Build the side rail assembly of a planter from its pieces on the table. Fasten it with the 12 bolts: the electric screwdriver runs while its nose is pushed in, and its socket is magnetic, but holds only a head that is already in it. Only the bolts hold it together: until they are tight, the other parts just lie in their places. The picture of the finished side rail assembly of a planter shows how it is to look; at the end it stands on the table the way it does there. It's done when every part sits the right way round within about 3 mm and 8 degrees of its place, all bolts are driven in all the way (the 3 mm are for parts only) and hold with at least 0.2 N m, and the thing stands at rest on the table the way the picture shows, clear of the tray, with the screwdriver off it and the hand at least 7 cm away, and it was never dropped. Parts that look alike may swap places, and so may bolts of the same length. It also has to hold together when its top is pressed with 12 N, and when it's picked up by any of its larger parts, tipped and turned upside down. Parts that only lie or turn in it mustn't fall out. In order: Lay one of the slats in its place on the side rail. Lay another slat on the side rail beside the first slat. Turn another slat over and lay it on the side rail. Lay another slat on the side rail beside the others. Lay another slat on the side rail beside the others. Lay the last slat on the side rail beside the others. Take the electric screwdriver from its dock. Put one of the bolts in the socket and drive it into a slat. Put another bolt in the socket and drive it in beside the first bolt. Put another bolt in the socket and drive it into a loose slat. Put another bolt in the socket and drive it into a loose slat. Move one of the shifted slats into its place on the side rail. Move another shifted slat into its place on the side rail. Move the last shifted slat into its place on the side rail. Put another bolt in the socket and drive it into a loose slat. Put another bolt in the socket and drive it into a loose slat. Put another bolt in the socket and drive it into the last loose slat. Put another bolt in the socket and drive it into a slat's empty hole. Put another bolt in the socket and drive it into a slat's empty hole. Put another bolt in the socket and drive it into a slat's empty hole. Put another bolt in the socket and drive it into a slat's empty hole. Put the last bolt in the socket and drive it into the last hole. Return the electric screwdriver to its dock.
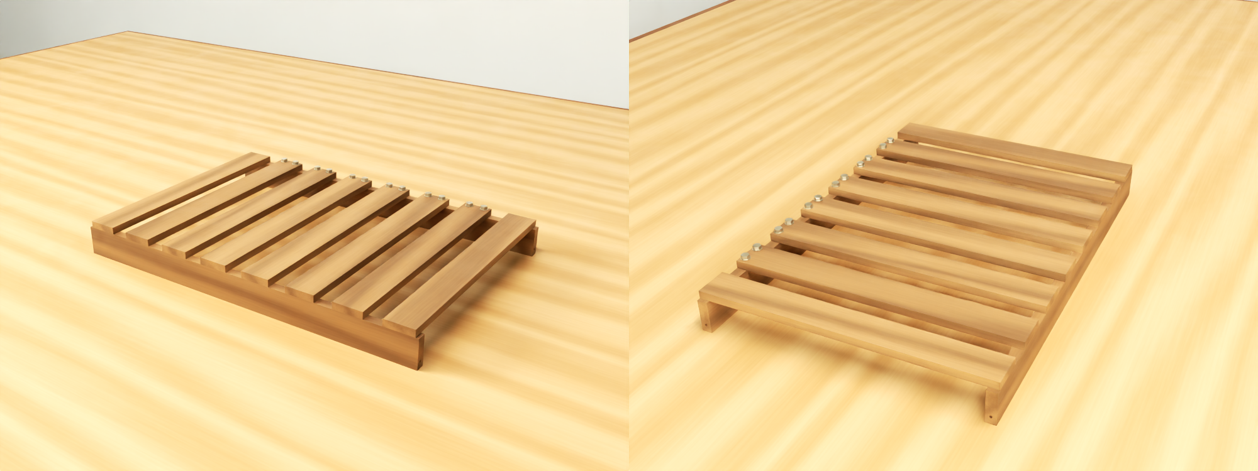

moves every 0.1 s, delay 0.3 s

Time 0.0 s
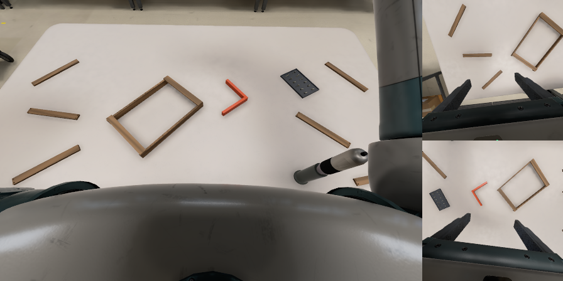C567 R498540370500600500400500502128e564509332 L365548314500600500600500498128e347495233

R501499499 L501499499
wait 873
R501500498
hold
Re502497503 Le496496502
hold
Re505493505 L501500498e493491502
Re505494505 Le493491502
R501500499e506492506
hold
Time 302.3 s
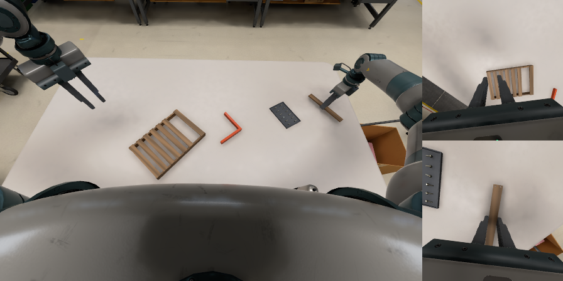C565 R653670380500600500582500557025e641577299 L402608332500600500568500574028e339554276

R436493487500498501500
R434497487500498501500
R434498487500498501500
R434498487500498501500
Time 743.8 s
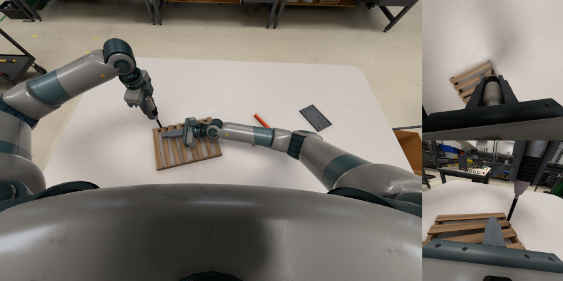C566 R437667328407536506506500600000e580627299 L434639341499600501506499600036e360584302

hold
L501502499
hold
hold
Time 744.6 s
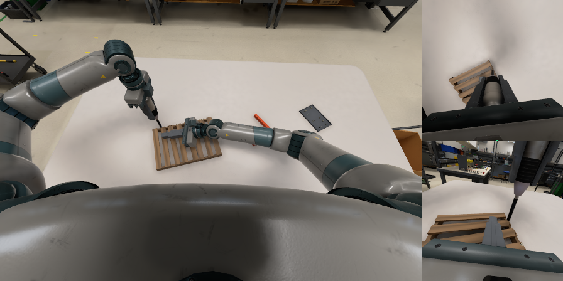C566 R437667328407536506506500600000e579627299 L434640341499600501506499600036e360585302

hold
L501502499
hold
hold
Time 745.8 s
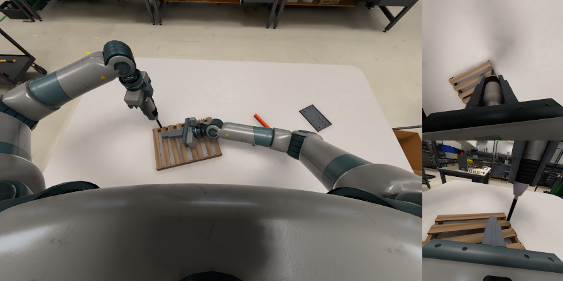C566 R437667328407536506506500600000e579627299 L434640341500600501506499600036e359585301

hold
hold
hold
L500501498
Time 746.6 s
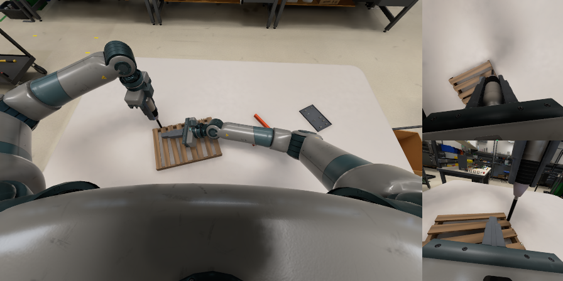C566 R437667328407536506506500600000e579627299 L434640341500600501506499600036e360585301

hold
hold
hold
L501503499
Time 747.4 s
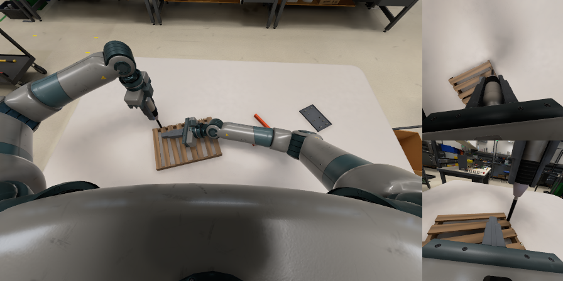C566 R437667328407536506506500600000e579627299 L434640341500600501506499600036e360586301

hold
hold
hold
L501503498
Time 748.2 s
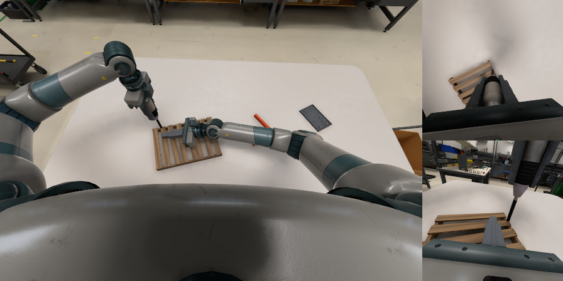C566 R437667328407536506506500600000e579627299 L434641341500600501506499600036e360586301

L500502499
hold
hold
L501503498
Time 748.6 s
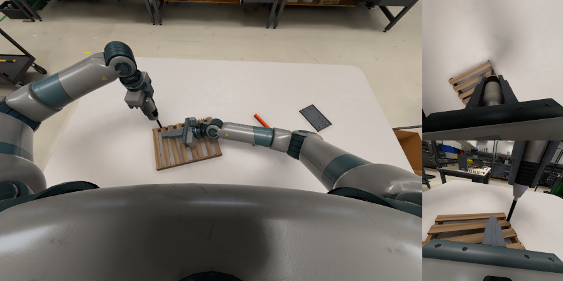C566 R437667328407536506506500600000e579627299 L434641341500600501507499600036e360586301

hold
hold
L501502498
hold
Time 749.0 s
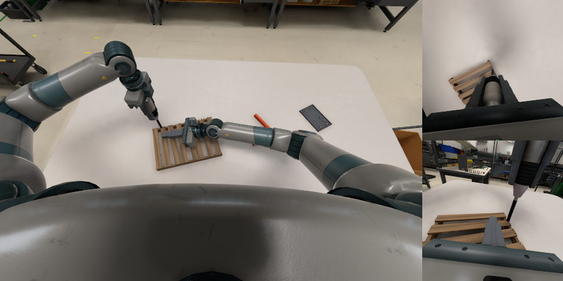C566 R437667328407536506506500600000e580627299 L433641342500600501506499600036e360586301

hold
hold
L501503498
hold
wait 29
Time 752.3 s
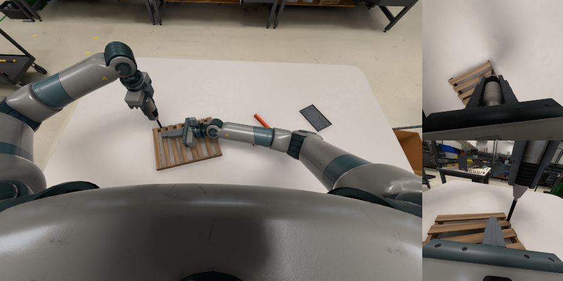C566 R437667328407536506506500600000e580627299 L434641342500600501507499600036e360586301

hold
hold
hold
hold
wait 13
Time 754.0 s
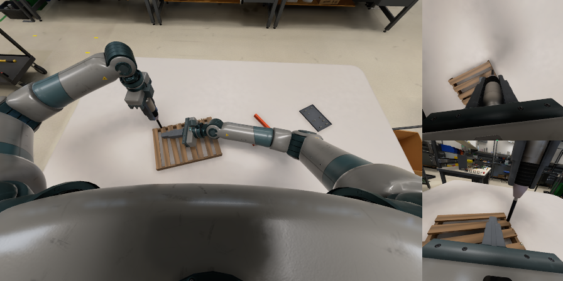C566 R437667328407536506506500600000e580627299 L434641342500600501507499600036e360586301

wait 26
L501502498
L501500498
L501498498
L501495498
L501493498
L501490498
L501475498e497480508
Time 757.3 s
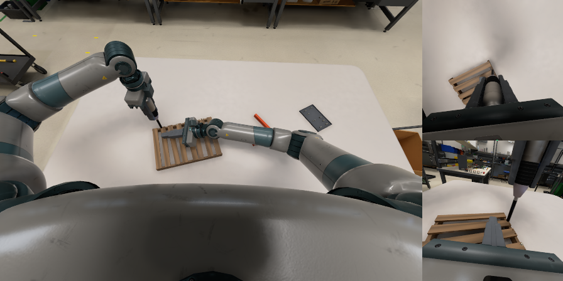C566 R437667328407536506506500600000e580627299 L434640341500600501507499600036e360586301

L501457499e495463514
R501500498 L500441501e493449517
R501497499 L499435503e493442516
R501494499503498497500 L492443515e495449513
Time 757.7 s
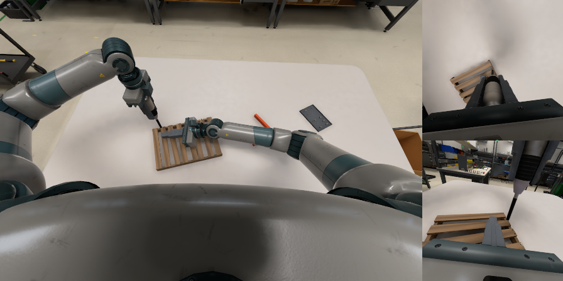C566 R437667328407536506506500600000e580627298 L434635341500600500507500600036e360581303

R502490498507496494528 L485456530
R503489497515492488500 L478473545
R504491497523488482500 L474484556
R506494498529484477500 L472492558
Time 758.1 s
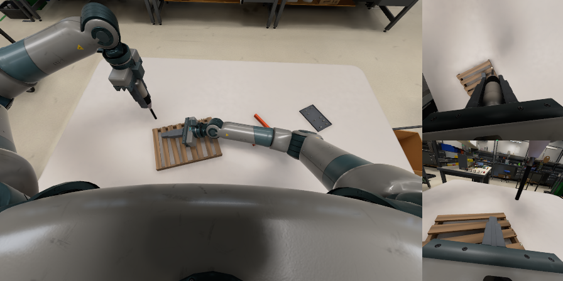C566 R437666328408538505505497600000e580627299 L432618345500600500507500600036e358566307

R508495498531481475500 L472496557
R510496498530478474500 L477497547
R511496497529475474500 L483497536
R510496496527473474500e473444548 L491497522
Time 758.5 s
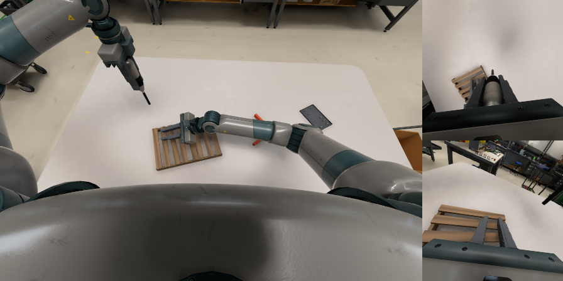C566 R438663327415553505490475596028e578624303 L425614360500600499507501600036e359562309

R510496496525471474500
R510495495523469474500
R511494495521468474500
R511493494519467474500
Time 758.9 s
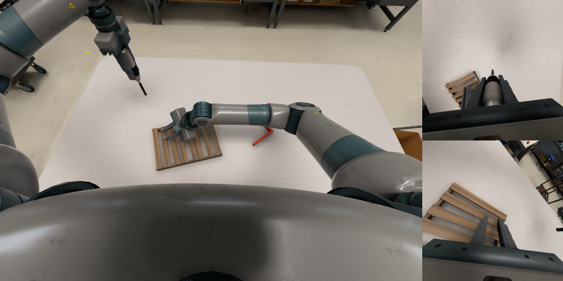C566 R442663327432573504457455578028e573611316 L419613372500600499507501600036e361561311

R512493495517466474500
R512494495514464474500
R512495495512463474500
R512496495509462475500
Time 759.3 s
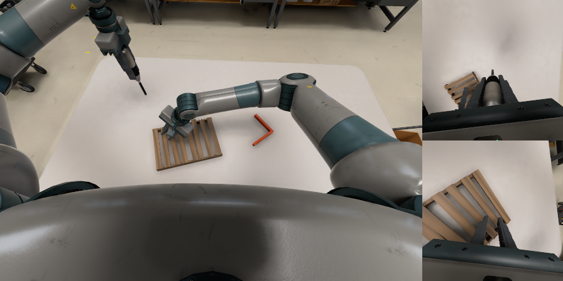C566 R445662326453588503422457546028e561593329 L419614372500600500507500600036e362562312

R511497496507462475500 L501498499500499500500
R510499496504465477500
R509503496502470480500
R507506497501479486500
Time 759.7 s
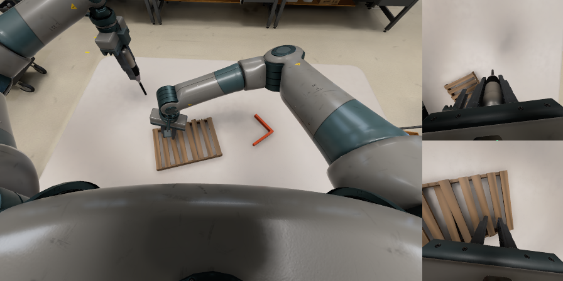C566 R448660325478598502403478505028e546576335 L419614372500600500507500600036e362562311

R505508498
R504507498
R502504498
hold
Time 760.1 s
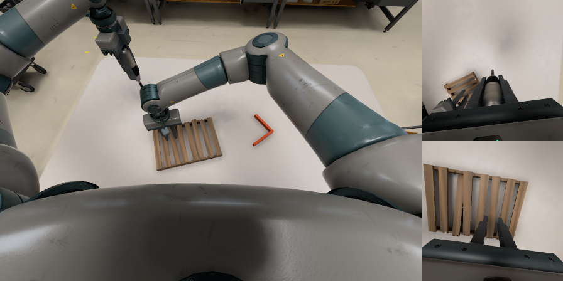C566 R457666325498600500403499474028e538573335 L425619373500600500506500600036e368567312

L501497498
hold
hold
hold
hold
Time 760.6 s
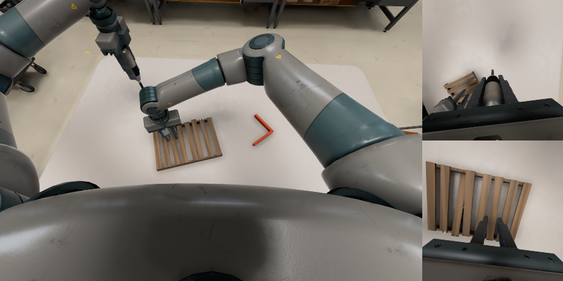C566 R451663324500600501404500472028e530569334 L419614372500600500506500600036e362562312

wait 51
R501500499
R501501499
R501503499
R501505499
R501506499
R501506499
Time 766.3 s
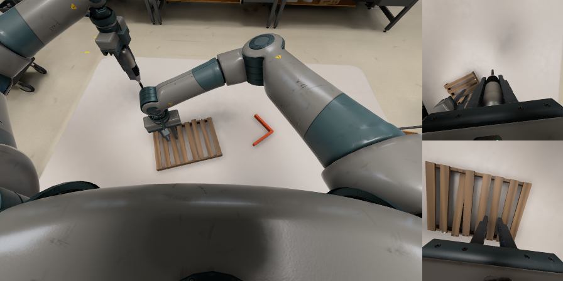C566 R451663324500600501404500472028e530569334 L419614372500600500506500600036e362562312

R501506499
R501507499
R501507499
R501507499
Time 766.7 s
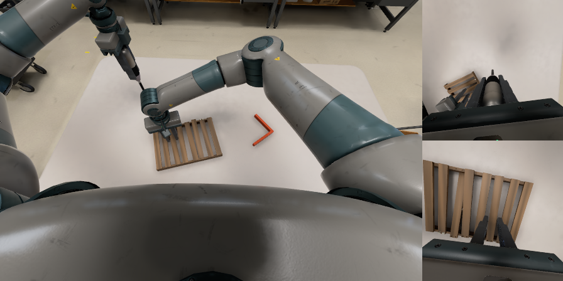C566 R451665325500600501404500472028e530570334 L419614372500600500506500600036e362562312

R500506499
R501505499
R501505499
R501504499
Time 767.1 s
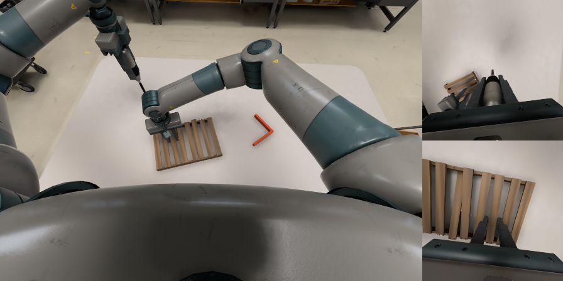C566 R451668324500600501404500472028e530572333 L419614372500600500506500600036e362562312

R501503499
R501502499
hold
R501500499500500500494
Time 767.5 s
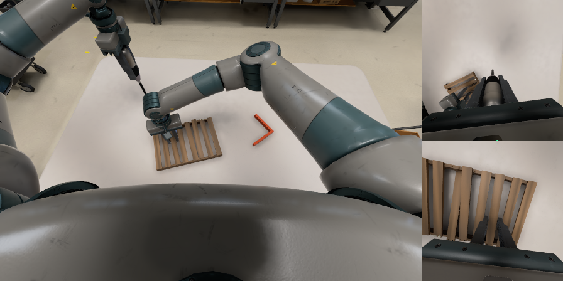C566 R451670325500600501404500472028e530573333 L419614372500600500506500600036e362562312

hold
hold
hold
hold
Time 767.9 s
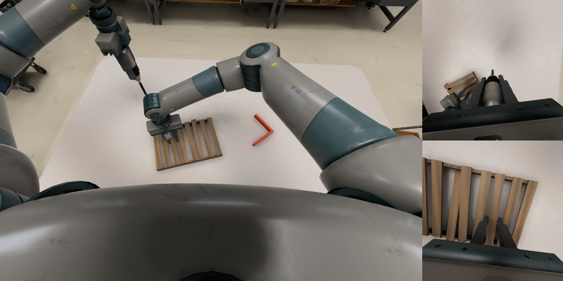C566 R451670325500600501404500472024e530573333 L419614372500600500506500600036e362562312

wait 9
R501498499
hold
R501497499
R501495499
R501494499
R501492499
R501492499500501500500
R500491499500503500500
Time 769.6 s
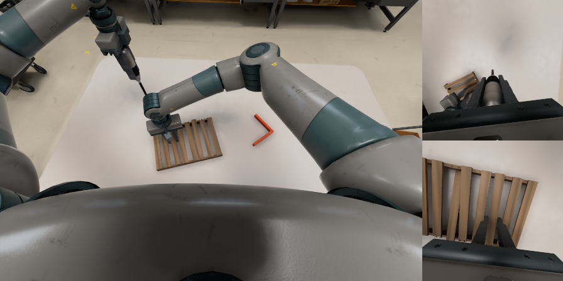C566 R451670325500600500404500472024e530573333 L419614372500600500506500600036e362562312

R500492499500504500500
R500494499
R501496499
R501497499
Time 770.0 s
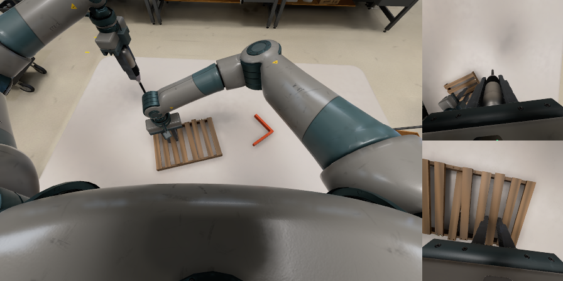C566 R451668325500600500404500474024e530571333 L419614372500600500506500600036e362562312

hold
hold
hold
hold
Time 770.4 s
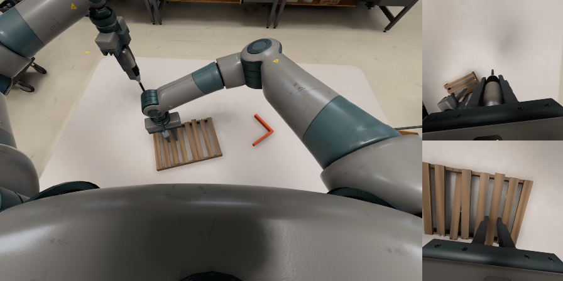C566 R451666325500600500403500476024e530571333 L419614372500600500506500600036e362562312

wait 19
R501501499500501501500
R501504499
R501507498500502500500
R501509498
R500508499
R501506499
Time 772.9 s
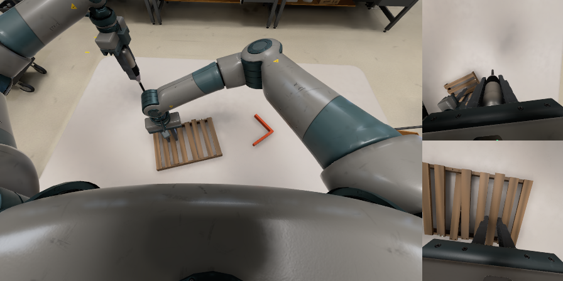C566 R451667325500600500403500476024e530571333 L419614372500600500506500600036e362562312

R501505499
R501504499
R501504499
hold
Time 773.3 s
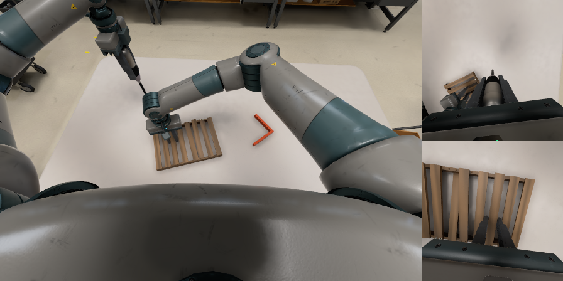C566 R451670324500600500403500478024e530573333 L419614372500600500506500600036e362562312

hold
hold
hold
hold
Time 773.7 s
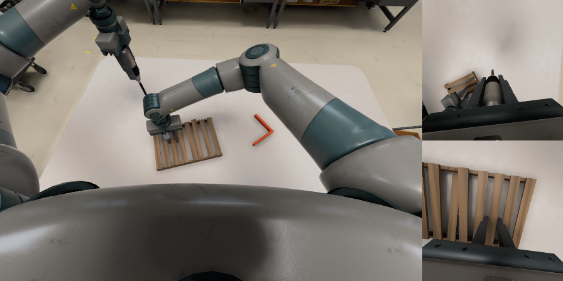C566 R451671325500600500403500477025e529574332 L419614372500600500506500600036e362562312

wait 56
R501500499500500501504
hold
R501500499
R501499498500500500500
hold
R501497499
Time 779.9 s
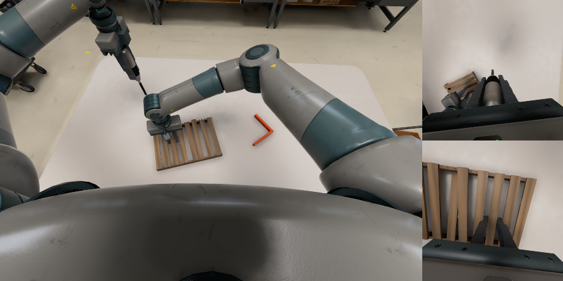C566 R451671325500600500403500477028e530574332 L419614372500600500506500600036e362562312

R500496500
R500493500
R501489499
R501483498
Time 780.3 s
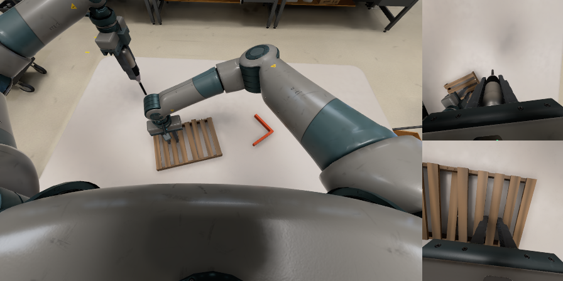C566 R451671324500600500403500477028e530574332 L419614372500600500506500600036e362562312

R506479497500500500504
R521480497500499500500
R539485497500498500500
R553490496500497500500
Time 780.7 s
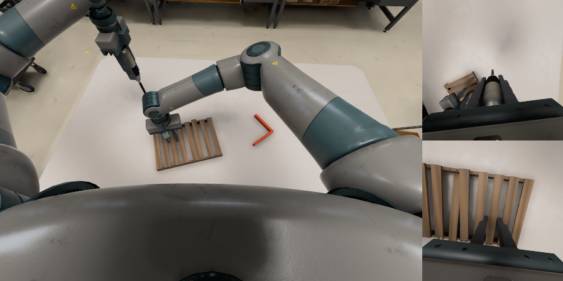C566 R451667324500600500403500477033e530572333 L419614372500600500506500600036e362562312

R557493496500497501500
R549496495
R536497496499498500500
R521498497
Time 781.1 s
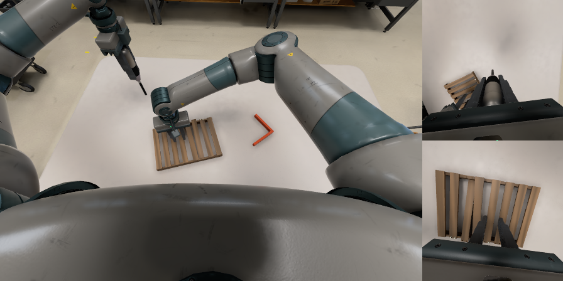C566 R468668324500600501403500476032e545573336 L425619373500600500506500600036e368567312

hold
hold
hold
hold
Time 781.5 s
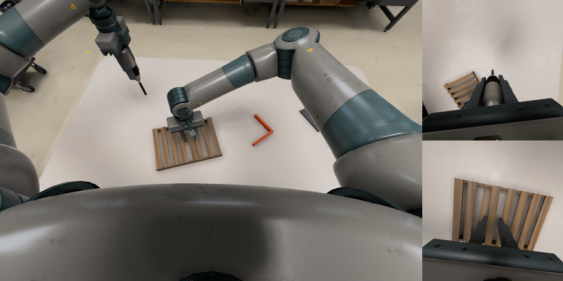C566 R473663323499600500404499473032e551567337 L419614372500600500506500600036e361562311

hold
hold
hold
hold
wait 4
